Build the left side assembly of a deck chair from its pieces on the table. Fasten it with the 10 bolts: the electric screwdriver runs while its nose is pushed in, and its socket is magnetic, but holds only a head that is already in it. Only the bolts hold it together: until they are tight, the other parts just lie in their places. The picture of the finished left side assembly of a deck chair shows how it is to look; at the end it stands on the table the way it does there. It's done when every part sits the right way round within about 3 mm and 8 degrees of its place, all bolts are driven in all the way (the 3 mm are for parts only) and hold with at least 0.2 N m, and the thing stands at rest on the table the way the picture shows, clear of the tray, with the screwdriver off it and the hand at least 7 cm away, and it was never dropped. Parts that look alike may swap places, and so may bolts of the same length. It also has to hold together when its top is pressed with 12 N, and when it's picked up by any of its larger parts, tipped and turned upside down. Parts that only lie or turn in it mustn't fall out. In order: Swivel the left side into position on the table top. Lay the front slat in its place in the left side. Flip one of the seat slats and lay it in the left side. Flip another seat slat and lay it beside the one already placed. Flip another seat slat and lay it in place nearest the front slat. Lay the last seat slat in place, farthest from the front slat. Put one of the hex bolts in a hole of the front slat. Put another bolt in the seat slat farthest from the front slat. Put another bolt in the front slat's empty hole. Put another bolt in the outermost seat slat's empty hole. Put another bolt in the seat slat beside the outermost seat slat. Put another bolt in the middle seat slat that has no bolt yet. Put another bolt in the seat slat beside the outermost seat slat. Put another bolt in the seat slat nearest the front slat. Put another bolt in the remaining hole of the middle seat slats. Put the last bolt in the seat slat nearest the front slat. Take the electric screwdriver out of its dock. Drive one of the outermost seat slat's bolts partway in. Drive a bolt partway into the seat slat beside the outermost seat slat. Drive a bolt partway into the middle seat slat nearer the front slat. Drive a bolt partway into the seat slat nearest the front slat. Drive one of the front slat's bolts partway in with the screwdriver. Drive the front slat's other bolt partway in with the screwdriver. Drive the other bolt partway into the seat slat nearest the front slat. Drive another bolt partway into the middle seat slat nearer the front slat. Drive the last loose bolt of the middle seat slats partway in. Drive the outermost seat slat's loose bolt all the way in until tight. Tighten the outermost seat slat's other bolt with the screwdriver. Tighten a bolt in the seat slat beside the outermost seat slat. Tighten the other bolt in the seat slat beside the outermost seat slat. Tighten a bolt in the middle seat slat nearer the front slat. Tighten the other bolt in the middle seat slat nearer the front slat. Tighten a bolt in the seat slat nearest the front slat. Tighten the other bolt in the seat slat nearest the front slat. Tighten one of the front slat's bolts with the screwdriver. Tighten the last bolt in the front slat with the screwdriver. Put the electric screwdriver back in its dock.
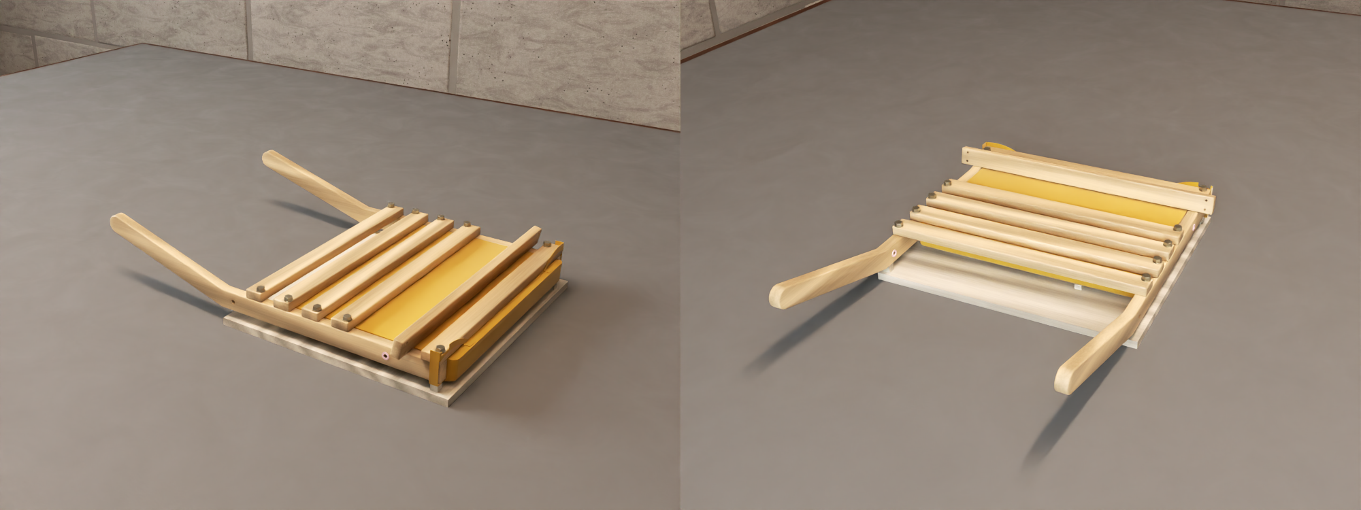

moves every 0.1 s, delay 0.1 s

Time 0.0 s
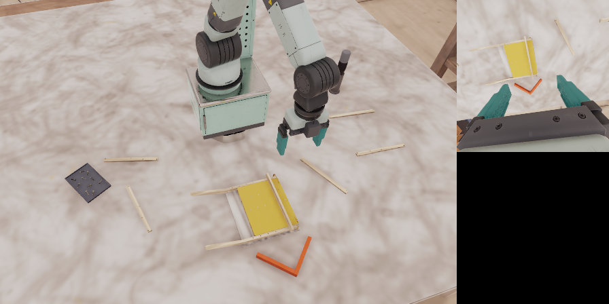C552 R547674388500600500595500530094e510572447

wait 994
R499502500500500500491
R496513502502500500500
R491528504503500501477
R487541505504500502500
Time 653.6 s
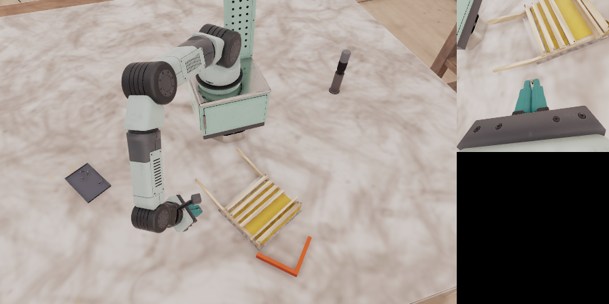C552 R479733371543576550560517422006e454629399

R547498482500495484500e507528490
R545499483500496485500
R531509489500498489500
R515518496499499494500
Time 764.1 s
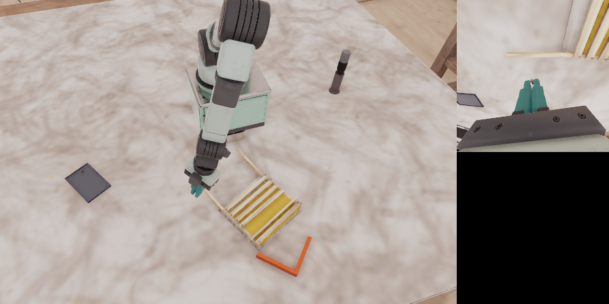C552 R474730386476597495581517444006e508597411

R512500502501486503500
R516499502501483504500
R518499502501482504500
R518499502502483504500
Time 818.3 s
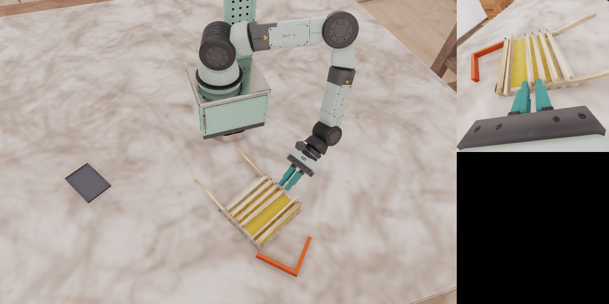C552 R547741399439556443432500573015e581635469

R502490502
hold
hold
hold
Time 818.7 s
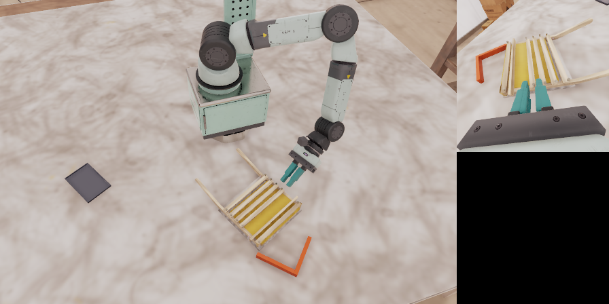C552 R548737400439556443432500573015e580631470

hold
hold
hold
hold
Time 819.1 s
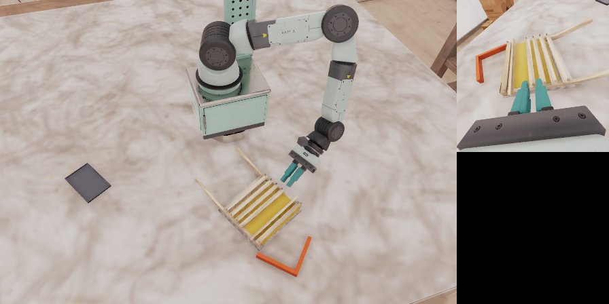C552 R548737400439556443432500573015e580632470

hold
hold
hold
hold
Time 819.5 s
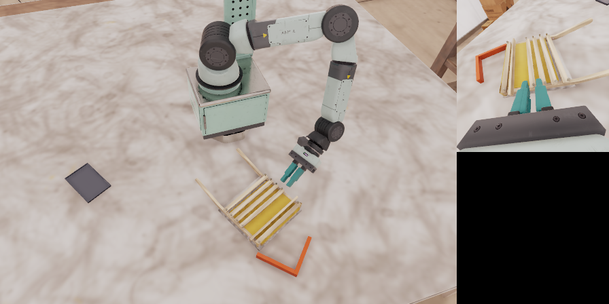C552 R548737400439556443432500573015e580632470

hold
hold
hold
hold
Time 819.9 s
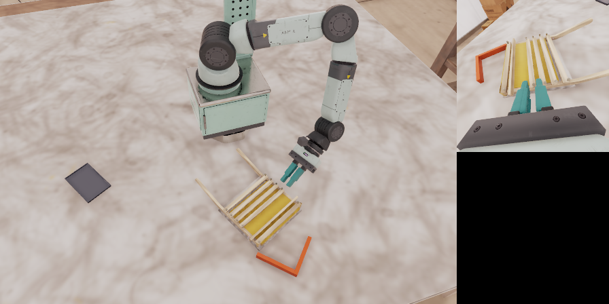C552 R548737400439556443432500573015e580632470

hold
hold
hold
hold
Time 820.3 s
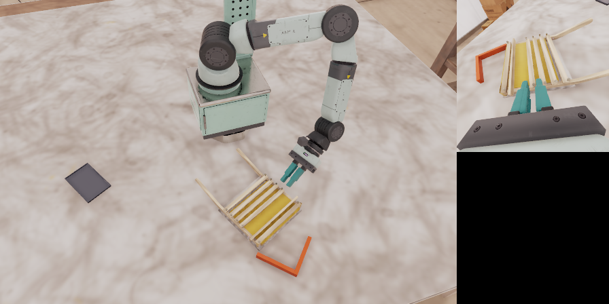C552 R548737400439556443432500573015e580632470

hold
hold
hold
hold
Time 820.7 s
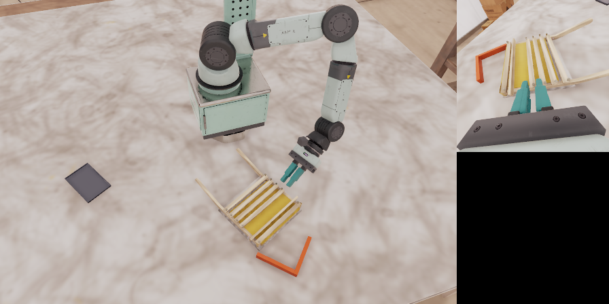C552 R548737400439556443432500573015e580632470

hold
hold
hold
hold
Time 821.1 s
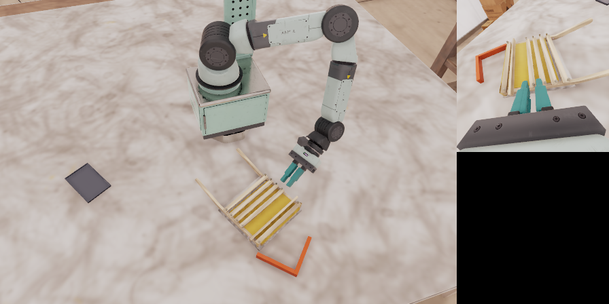C552 R548737400439556443432500573015e580632470

hold
hold
hold
hold
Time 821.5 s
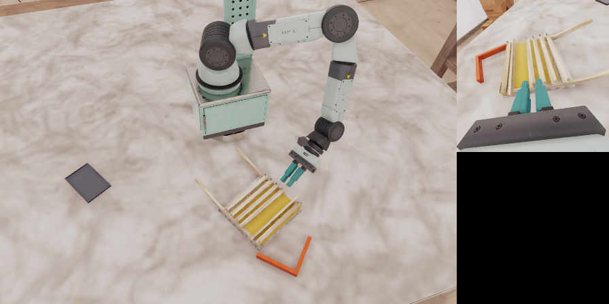C552 R548737400439556443432500573015e580632470

hold
hold
hold
hold
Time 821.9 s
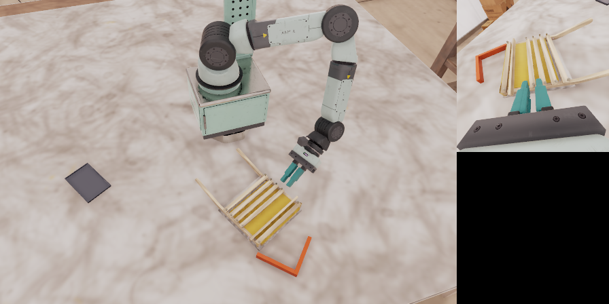C552 R548737400439556443432500573015e580632470

hold
hold
hold
hold
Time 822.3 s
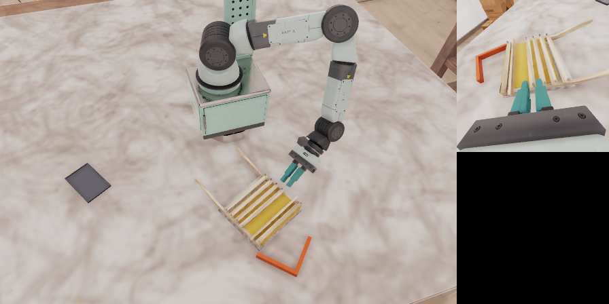C552 R548737400439556443432500573015e580632470

hold
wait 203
R500497501
R502486504500501499500
R506476509501501497503
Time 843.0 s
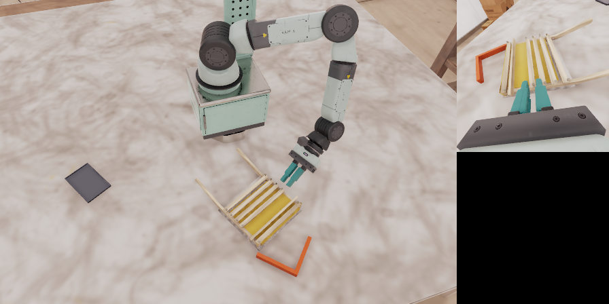C552 R548737400439556443432500573015e579631470

R512473522501502494500
R517474534501504492507
R520476540502505491500
R522477542502505490503
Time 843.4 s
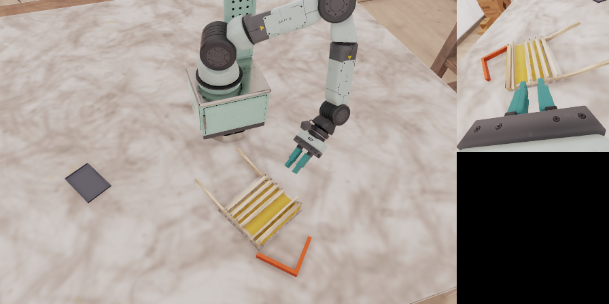C552 R552726409442561446434505575022e574616474

R522478543502505490500
R522480541503505491500
R518484533502504493500
R514488525502503494504
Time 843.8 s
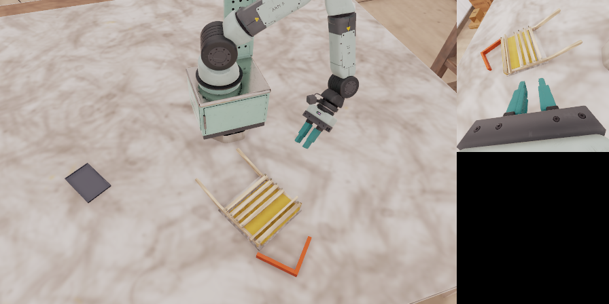C552 R562716428449571452441511580025e565601481

R514489525502504494500
R516487529502505493504
R519485536503505492500
R521485539503505491500
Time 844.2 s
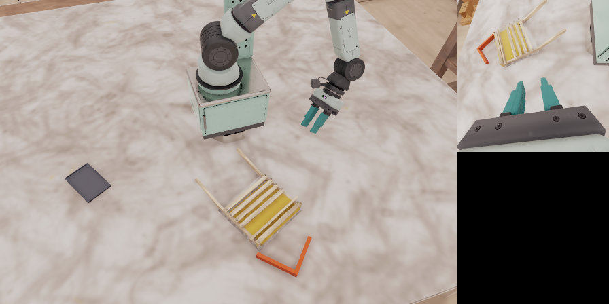C552 R570709442455579458448515584033e557593485

R518488533502505492500
R515490527502504494504
R516491528503504494500
R515492528503504495500
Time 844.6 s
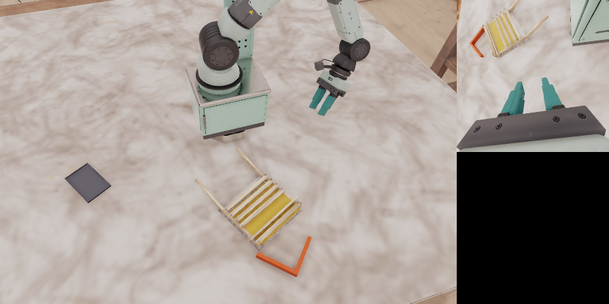C552 R577704455461584463455518587037e553589488

R509495516501502497500
R503498505e499498494
R500500501500501500503e500498487
R508496515502503497500
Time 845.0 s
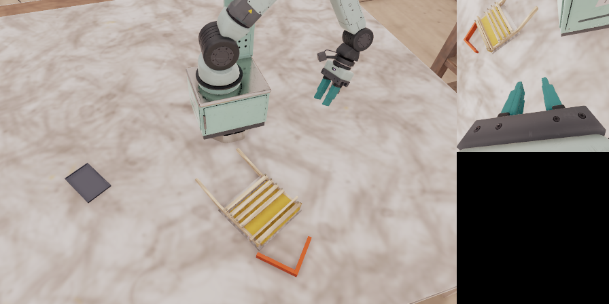C552 R581702462464587466459518589040e551587487

R518490533503505493500
R520489537503505492500e494495500
R516492530503504494505e497497493
R514494527503505494500e499499494
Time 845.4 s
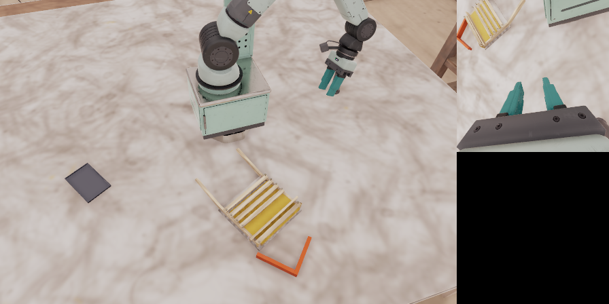C552 R587699474469591471466518592040e549586487

R516493531503505494503
R519493537504506493500e501501500
R522493543505507492500
R519495537504506493500e503503503
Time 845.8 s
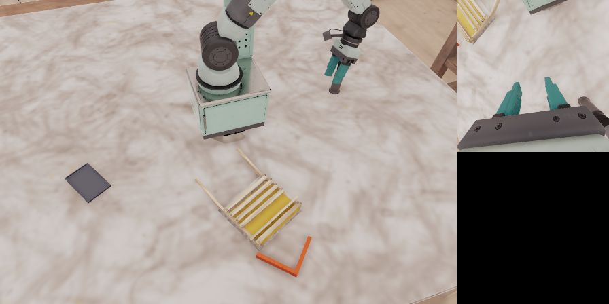C552 R594696488476594477475516595048e549586486

R514496529503504495505
R515496527504504495500
R518496532504505494504
R521498539505507493500
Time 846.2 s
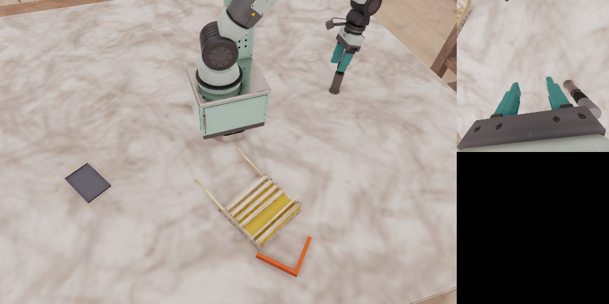C552 R601694503483597485484513598053e551587489

R523500544506508492503
R525501546506507492500
R525502545506507492500
R521506536505506493500
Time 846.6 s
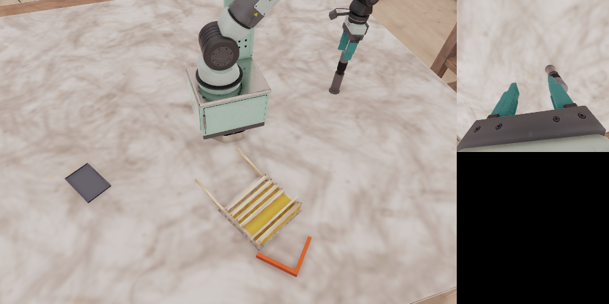C552 R612693521493600494496506600060e554591495

R515510525504504496500
R508509513503502498500
R502504505501501499505
R500500500
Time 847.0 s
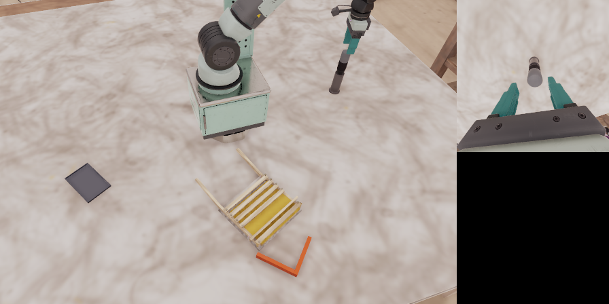C552 R618696533499600500503500600060e557596500

hold
hold
R500500500500500500497
hold
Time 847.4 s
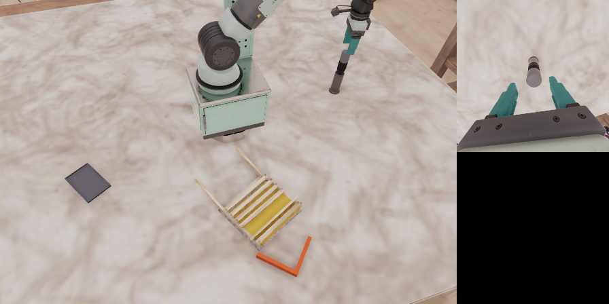C552 R618696534500600500503500600065e557596500

hold
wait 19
R500501500500500500494
R499508501
R499517502
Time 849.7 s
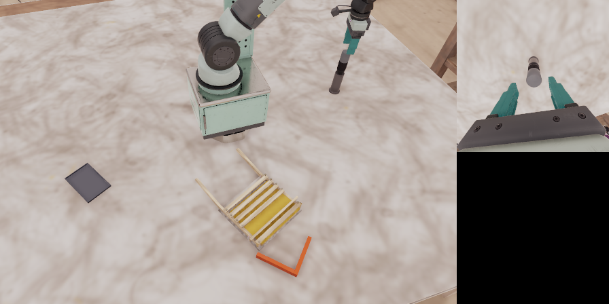C552 R618697534500600500503500600062e557596500

R500522502500500501496
R500523501500500501494
R500521500
R499520500
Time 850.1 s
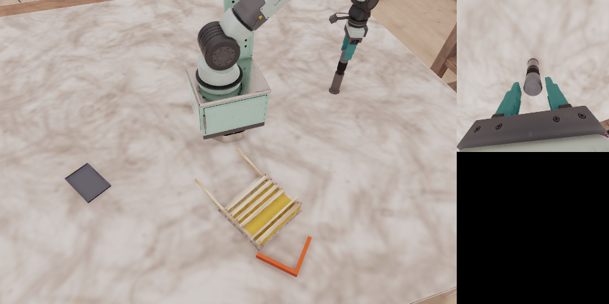C552 R618707534498600500503500600050e561602502

R500518500
R500517499
R501510499
R500504500500500500503
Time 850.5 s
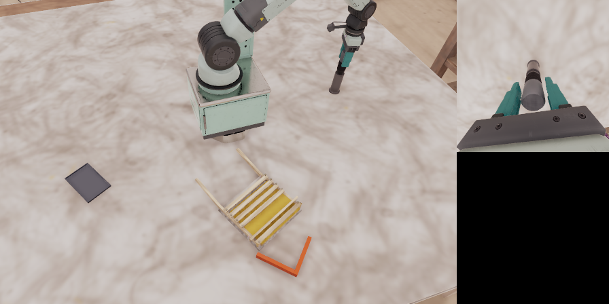C552 R618714534499600500503500600050e563604502

hold
hold
hold
R500499500500500500503
R500499500500500500503
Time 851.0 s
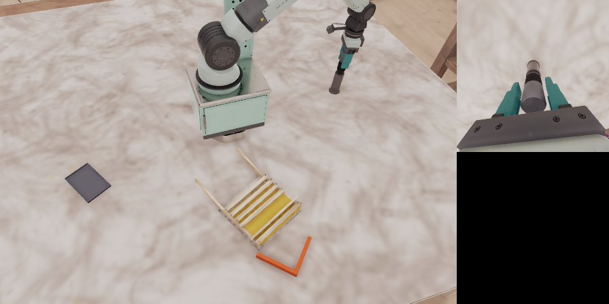C552 R618715534499600500503500600050e564605503

R500500500500500500495
hold
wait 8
R500500500500500500460
R500500500500500500460
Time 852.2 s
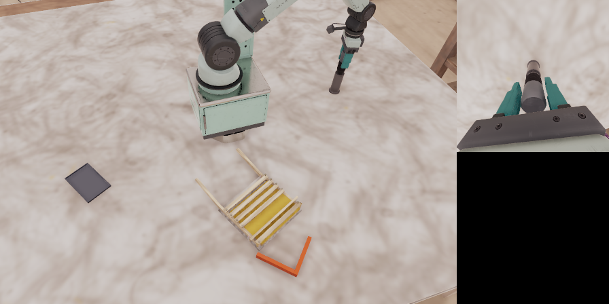C552 R618714534499600500503500600048e563605503

R500500500500500500460
R500500499500500500464
hold
hold
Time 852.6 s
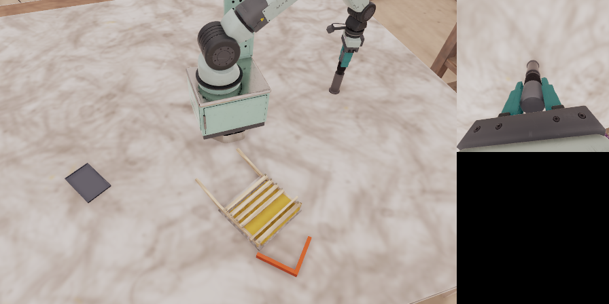C552 R618714534499600500503500600036e563605502

hold
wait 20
Re501501497
Re503501492
Re504502490
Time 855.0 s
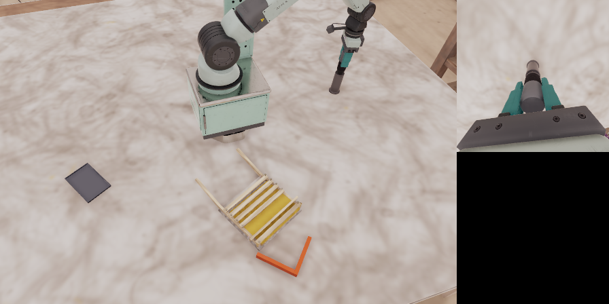C552 R618714534499600500503500600036e564605502

R501495499
R501488500
R501481501
R500478501
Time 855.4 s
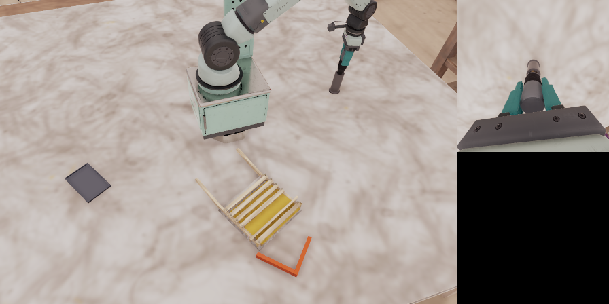C552 R618711534498600500504500600036e564605499

R500474501
R500468501
R500464501
R500461501
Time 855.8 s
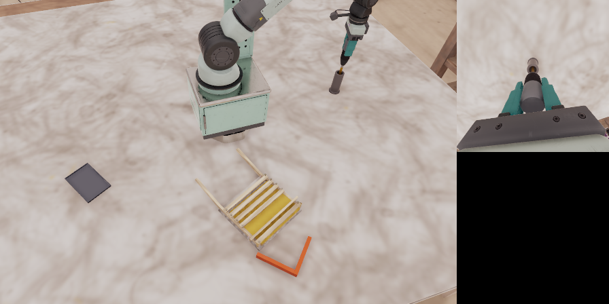C552 R618699534499600500503500600036e560599498

R499463500
R497465496
R489477484500503500500
R479491469500506500500e482479475
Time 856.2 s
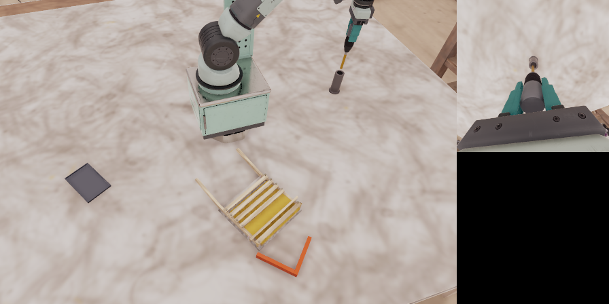C552 R617684533499600500504500600036e555592495

R473499460500507500500e481479467
R471502458500508500500e479480469
R471504458500508500500
R471505457500508500500
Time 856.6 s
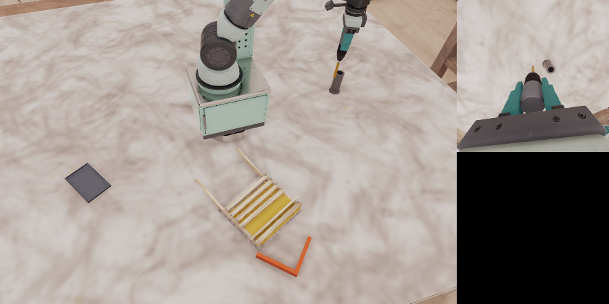C552 R605684516499600500516500599036e546583483

R471504457500507500500
R471504456499507501500
R471503456499508501500
R472502457500508500500
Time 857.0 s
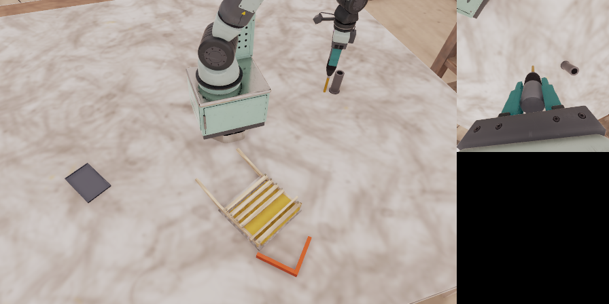C552 R591686494499600500529500596036e532575474

R472502457500508500500
R471504457500508500500
R471504457500508500500
R471502458499508500500
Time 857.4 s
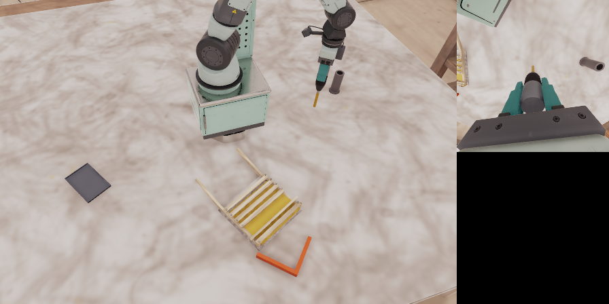C552 R578688474500600501540499592036e522571470

R471502459499507501500
R470504459500507501500
R470505460500508500500
R470505458500508500500
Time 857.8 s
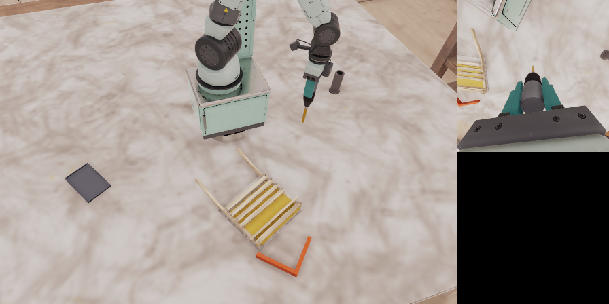C552 R567690458500600500549500587036e516569468

R471504458500507500500
R470505457499508500500
R471505457499508500500
R470504456500508500500
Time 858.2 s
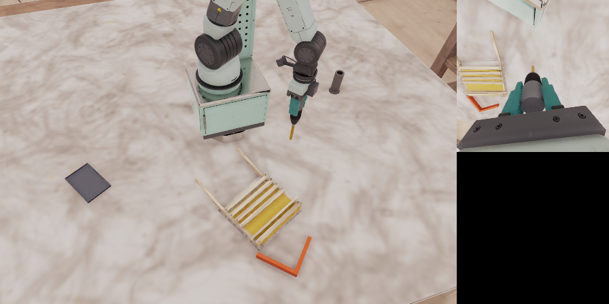C552 R552693437500600500560500580036e511568462

R471503457500508500500
R472502456499507501500
R473503456499507501500
R473505458500508500500
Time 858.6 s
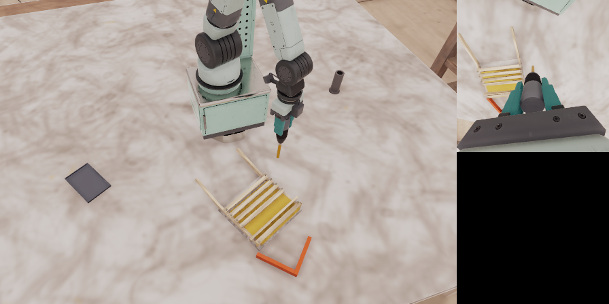C552 R539695418500600500569500572036e509570454

R480512470500506500500
R490520485
R497517496
hold
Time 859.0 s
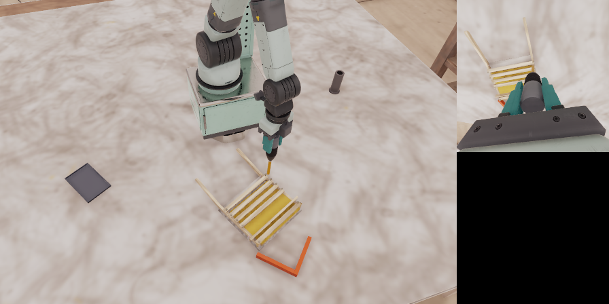C552 R533702409500600500573500568036e511573445

R501500500
hold
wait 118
R500499501
R504501508
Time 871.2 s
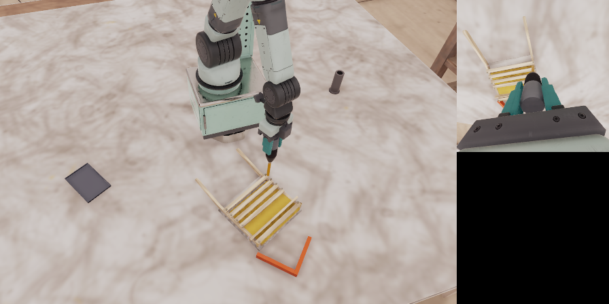C552 R534702409500600500573500568036e511573445

R509503516
R510507518501500500500
R508511514
R505516508
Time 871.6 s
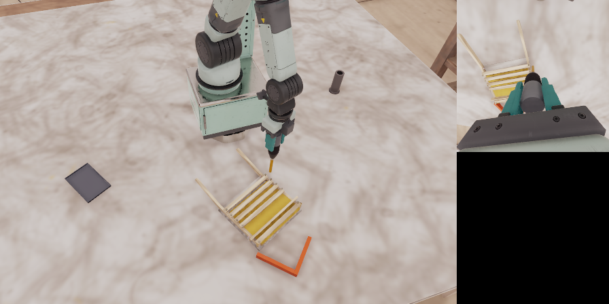C552 R537704416500600501573500568036e514574445

R502520503
R500520500
R500517500
R500510500
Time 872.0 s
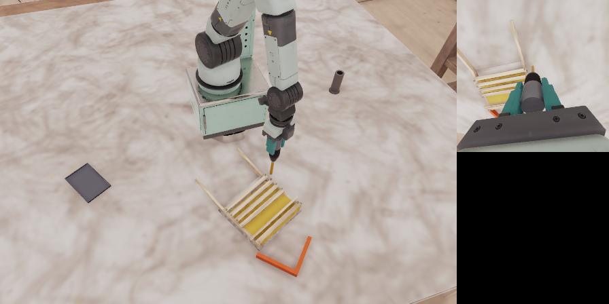C552 R538713417500600501573499568036e520579438

R499504500
R499501500
R500501500
hold
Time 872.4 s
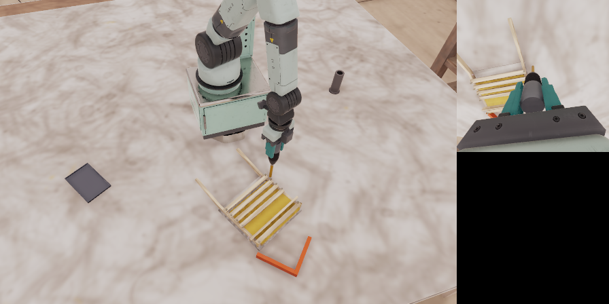C552 R538716417500600501573499568036e521580437

R500500500
hold
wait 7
R500493500
R500484500
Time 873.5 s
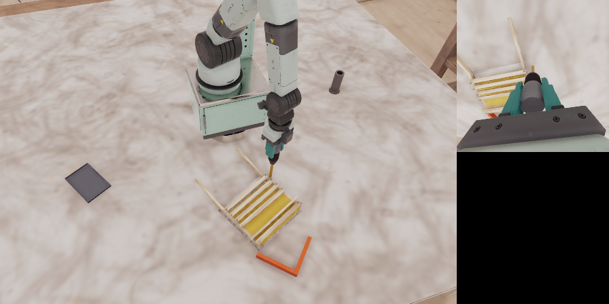C552 R538716417500600501573499568036e521580437

R500477500
R500474499
R498477496
R495482491
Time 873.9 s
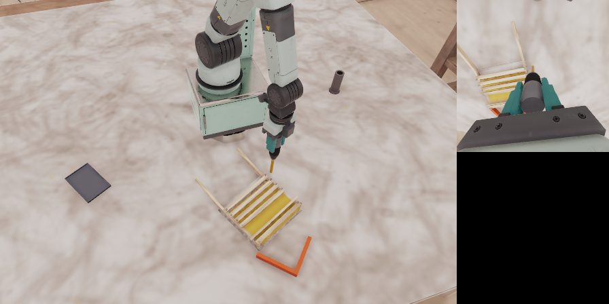C552 R537706417500600501573499568036e514574446

R492489487
R490495485
R493499488
R497500495
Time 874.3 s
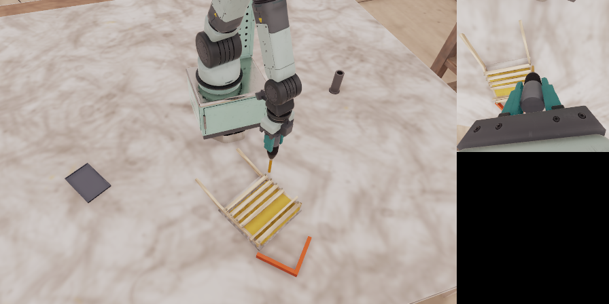C552 R534702412500600501573499568036e511573446

R499499499
hold
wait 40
R499500501
R498502503
